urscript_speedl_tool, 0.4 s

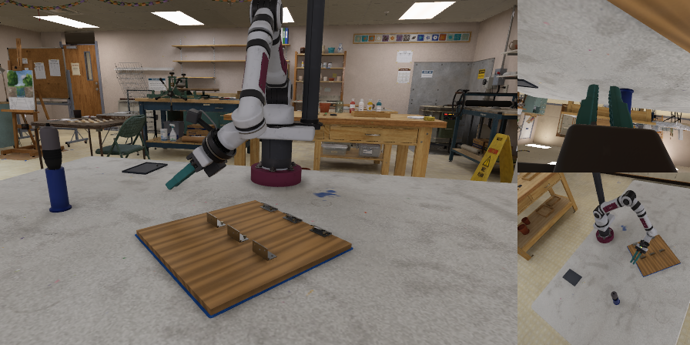R -191 210 694, -71 62 33, -38 5 -92, 12. Camera 295, 0 26 97, 100 -2 0

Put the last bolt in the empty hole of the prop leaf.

speedl(in_tool([-0.133, -0.107, 0.152, 0.31, 0.45, 0.25]), a=5)
rq_move(218)
